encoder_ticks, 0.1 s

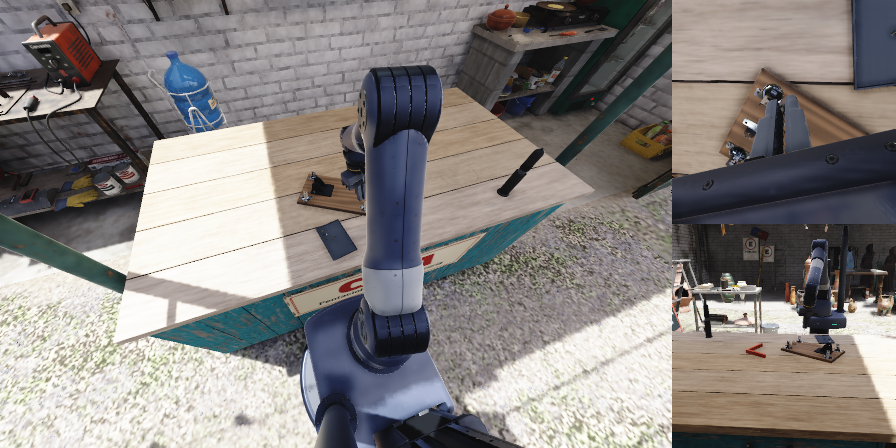R joints 11 40 85 -10 62 -22, 488 -120 869, -16 -13 -98, -28 96 -8, 6. Torso joints 455. Base. Camera 9 131 1469, 54 -18 -82, -31 -95 0
2175,2508,3013,1929,2757,1799,6,455,0,0,2048

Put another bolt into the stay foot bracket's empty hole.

2219,2495,3036,1973,2667,1785,0,455,0,0,2048
